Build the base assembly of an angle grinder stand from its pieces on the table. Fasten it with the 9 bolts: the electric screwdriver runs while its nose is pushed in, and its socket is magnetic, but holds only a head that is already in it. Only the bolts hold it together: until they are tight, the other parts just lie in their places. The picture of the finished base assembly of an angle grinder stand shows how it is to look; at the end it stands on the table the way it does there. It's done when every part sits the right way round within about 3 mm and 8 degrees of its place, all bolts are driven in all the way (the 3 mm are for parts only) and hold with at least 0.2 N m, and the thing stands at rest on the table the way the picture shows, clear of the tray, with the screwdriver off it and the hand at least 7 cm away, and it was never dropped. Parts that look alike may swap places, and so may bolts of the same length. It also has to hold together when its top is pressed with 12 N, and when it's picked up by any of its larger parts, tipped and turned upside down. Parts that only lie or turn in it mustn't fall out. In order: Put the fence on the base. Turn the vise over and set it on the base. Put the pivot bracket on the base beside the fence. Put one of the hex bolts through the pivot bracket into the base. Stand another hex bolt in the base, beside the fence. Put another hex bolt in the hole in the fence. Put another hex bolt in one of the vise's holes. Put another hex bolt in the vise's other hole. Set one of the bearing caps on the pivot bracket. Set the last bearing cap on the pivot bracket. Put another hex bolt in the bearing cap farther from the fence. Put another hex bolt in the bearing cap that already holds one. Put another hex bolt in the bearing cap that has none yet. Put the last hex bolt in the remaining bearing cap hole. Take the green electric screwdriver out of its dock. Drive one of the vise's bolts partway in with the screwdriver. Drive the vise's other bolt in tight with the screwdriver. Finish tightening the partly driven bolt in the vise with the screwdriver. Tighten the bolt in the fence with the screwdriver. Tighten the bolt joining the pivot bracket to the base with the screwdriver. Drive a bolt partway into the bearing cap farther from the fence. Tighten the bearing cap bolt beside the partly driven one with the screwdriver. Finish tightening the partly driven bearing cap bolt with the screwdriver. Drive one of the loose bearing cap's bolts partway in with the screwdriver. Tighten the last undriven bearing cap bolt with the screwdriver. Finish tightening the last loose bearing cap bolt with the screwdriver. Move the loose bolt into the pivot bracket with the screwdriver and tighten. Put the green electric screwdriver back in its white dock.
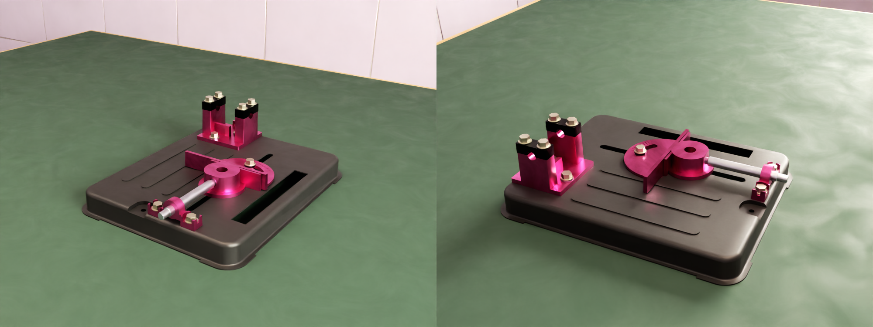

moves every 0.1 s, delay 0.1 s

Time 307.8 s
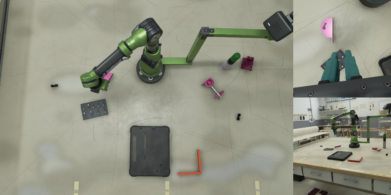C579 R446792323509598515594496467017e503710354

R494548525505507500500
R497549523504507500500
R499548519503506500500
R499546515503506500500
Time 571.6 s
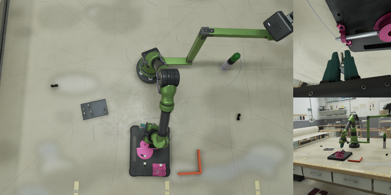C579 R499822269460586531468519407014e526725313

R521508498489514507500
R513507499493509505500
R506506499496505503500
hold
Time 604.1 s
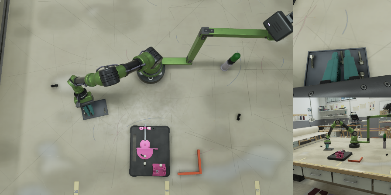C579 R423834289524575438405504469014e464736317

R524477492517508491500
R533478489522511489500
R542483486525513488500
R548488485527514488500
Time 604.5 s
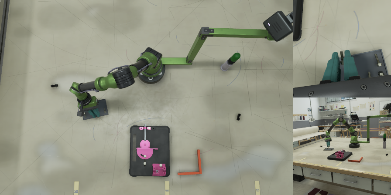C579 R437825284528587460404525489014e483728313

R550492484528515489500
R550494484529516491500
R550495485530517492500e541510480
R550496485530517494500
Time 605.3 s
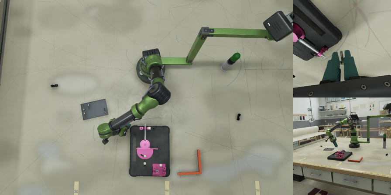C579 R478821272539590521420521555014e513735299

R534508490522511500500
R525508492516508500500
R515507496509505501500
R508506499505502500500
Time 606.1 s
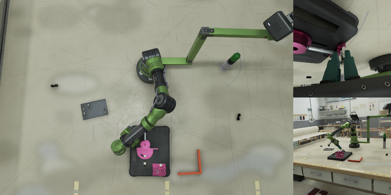C579 R493826268543580542430500571014e520746291

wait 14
R500501500
R499503500501500501500
R499504500502500501500
R500504500502500501500
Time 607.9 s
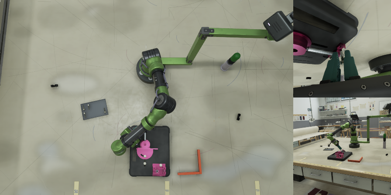C579 R493827268542580544430498571014e520747290

R500504499501500502500
R500504499
R500504500501500501500
R500504500
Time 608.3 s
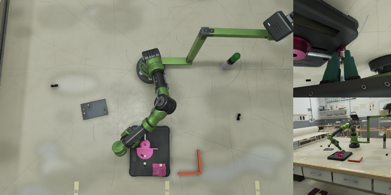C579 R493828268540580544430496571014e521748290

R500503500
R500503500
R500503500
R500503500
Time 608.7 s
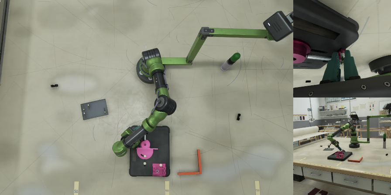C579 R493830268540580545430495571014e521750289

R500503500
R500503501
R500500500
hold
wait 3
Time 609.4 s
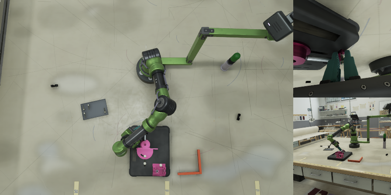C579 R493831268540580545430495571014e521750289

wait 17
R501500501
R501501501
R500502500
R500502500
R500502500
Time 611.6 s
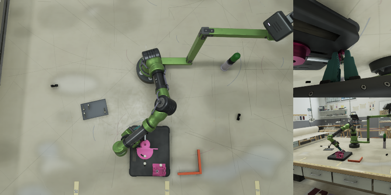C579 R493831268540580545430495571014e521751289

hold
hold
R500500500
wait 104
R500500500500500500515
R500500500500500500505
hold
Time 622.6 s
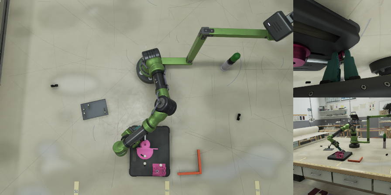C579 R493832268540580545430495571014e521751289

hold
hold
hold
hold
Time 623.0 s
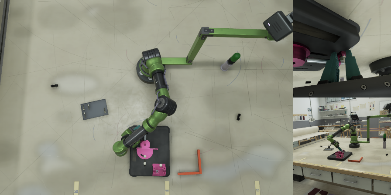C579 R493832268540580545430495571019e521751289

R498497500
R496493500
R488490502499498500500
R479489505499496500500
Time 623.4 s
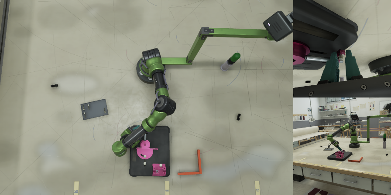C579 R490829268540580545429496570019e520749289

R469489510499494501500
R461490514498492501529
R455492517498491500500
R452495519498490500500
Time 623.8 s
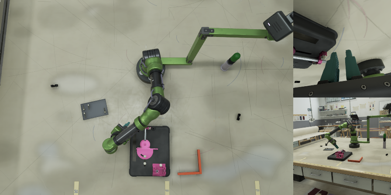C579 R474824274534581547422497562021e511746290

R451497521499490501500
R451498522499490501500
R452499521499489501500
R453500520499489500500
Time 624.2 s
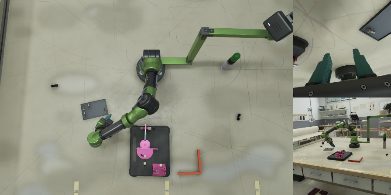C579 R455823282527582550414497551048e502746290

R453499521499490500500
R452498522499490501500
R451499523500490501500
R451500524500490500500
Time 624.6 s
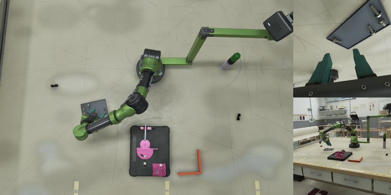C579 R434823292519583552407498537048e491748291

R450501525500489500500
R450502524500489500500
R451503525500490500500
R453504525500490500500
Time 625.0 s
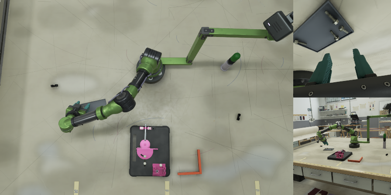C579 R412824303511583555402499522048e477752294

R454505525501489501500
R454504525501489501500
R455504527501490500500
R456504528502490500500
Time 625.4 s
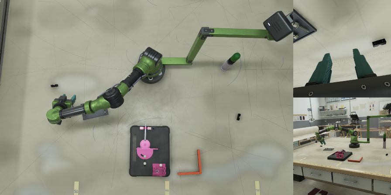C579 R389826316502582557400499504048e461759300

R455506528502490500500
R455509527501490500500
R462510523501492500500
R472509517501494500500
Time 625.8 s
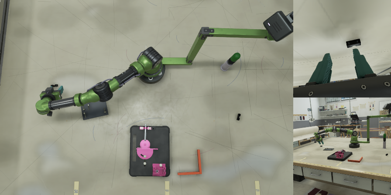C579 R372828327495581559400500492048e451766307

R482508511501495500500
R490508506
hold
hold
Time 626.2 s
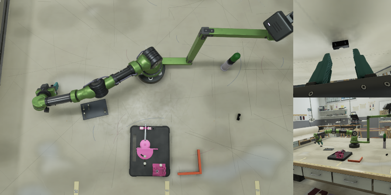C579 R365832331492580560401501486048e444772313

R500500499
hold
R500500500
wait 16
R500501500
R501503501
R501506502501500500500
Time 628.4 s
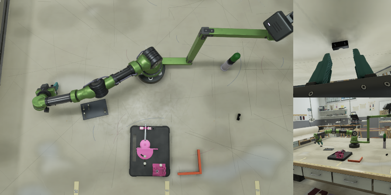C579 R365832331492580560401500486048e445772313

R501509503
R500512504
R500512504
R500509503501501500500
